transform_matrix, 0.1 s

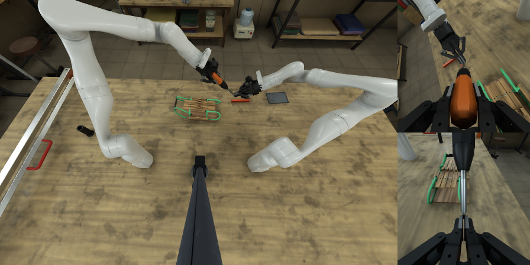R 481 -227 123, 0 80 -60, 100 0 0, 2. L 480 -71 253, 2 -69 -73, -84 39 -39, 33. Camera -101 2 803, 41 1 -91, 3 -100 0
right matrix: 0.001 1.000 0.001 0.481 0.595 -0.002 0.804 -0.227 0.804 0.000 -0.595 0.123; gripper: 0.002
left matrix: -0.547 -0.837 0.017 0.480 -0.615 0.388 -0.687 -0.071 0.568 -0.386 -0.726 0.253; gripper: 0.033

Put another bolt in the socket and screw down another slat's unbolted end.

right matrix: 0.000 1.000 0.002 0.480 0.629 -0.002 0.777 -0.224 0.777 0.001 -0.629 0.124; gripper: 0.000
left matrix: -0.547 -0.837 0.017 0.480 -0.614 0.387 -0.688 -0.072 0.569 -0.387 -0.725 0.253; gripper: 0.023
